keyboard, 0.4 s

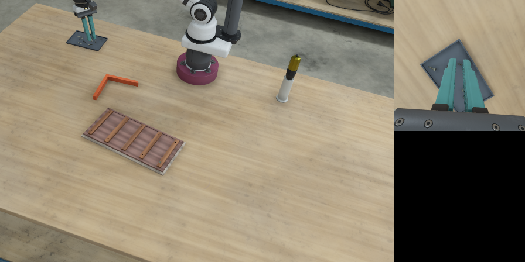R -357 973 1348, 13 98 -17, -80 1 -60, 11. Camera 1781, 7 75 66, 100 -9 0

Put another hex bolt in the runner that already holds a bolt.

> a3 f1 s1 i8 e29 j2
